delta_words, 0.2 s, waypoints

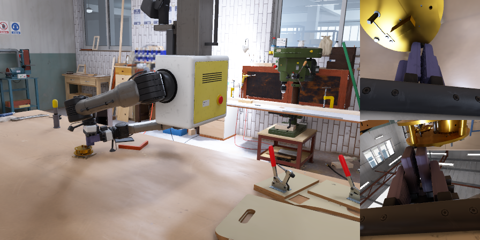R -471 474 1631, -88 14 -46, 47 0 -88, 30. L -477 500 1627, -1 100 0, -47 0 88, 4. Base. Camera 557, 0 22 98, 100 -1 0

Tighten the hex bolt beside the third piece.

R right 1 down 1 near 1 tipaway 0 close 30 L down 16 near 1 cw 1 close 4
